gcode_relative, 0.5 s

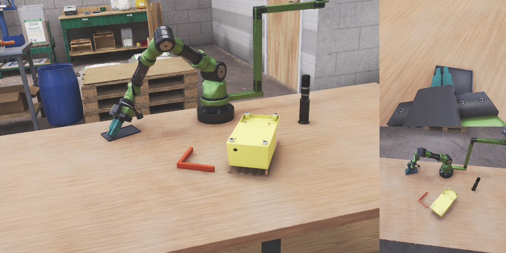R 59 -469 21, 46 -56 -69, -77 -64 0, 6. Camera 1510 -410 604, -91 17 -38, 21 97 -7

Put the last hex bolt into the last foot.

G91 G1 X23.9 Y4.8 Z38.8 A2.5 B0.9 C-0.8 S0.2
